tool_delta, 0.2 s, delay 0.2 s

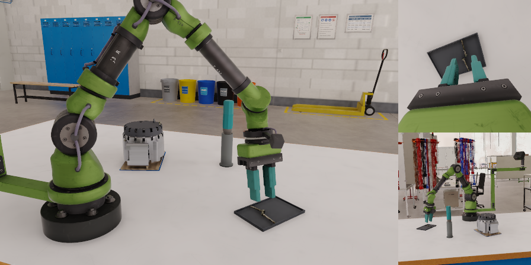R 154 327 659, 10 97 -20, -90 0 -43, 32. Camera 383, 0 26 97, 100 -1 0

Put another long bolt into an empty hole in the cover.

R520501510503505488500
